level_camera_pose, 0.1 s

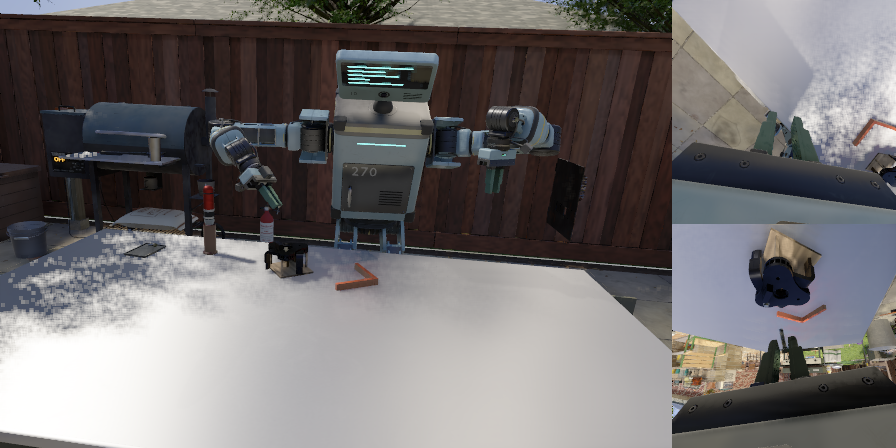R -168 323 1307, 60 67 -42, 44 16 88, 13. L 487 251 1325, 0 100 0, -87 0 -50, 22. Base. Camera 522, 1 28 96, 100 -5 0
R458581577560567458544516588013 L622563581500600500413500450022 B500500500

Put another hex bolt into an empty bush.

R467585576570558458549504587000
